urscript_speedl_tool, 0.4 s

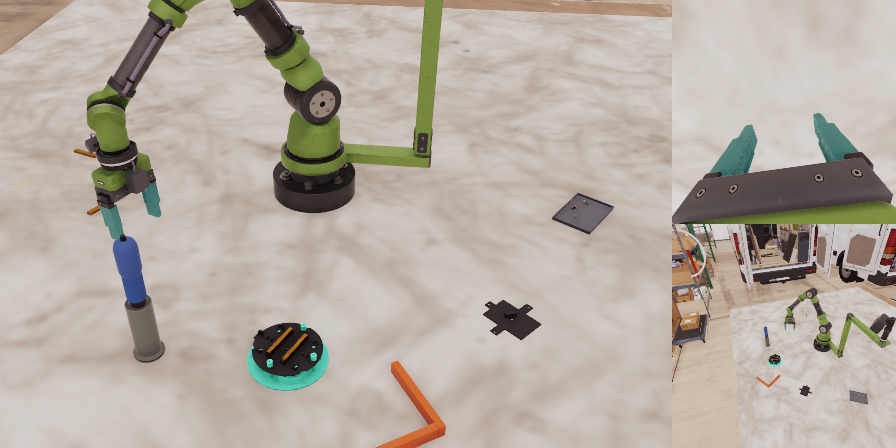R -371 738 1024, 6 100 -4, 55 0 84, 80. Camera 787, 0 59 81, 100 0 0

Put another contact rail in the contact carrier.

speedl(in_tool([0.207, 0.050, -0.008, -0.01, -0.03, 0.01]), a=5)
rq_move(39)
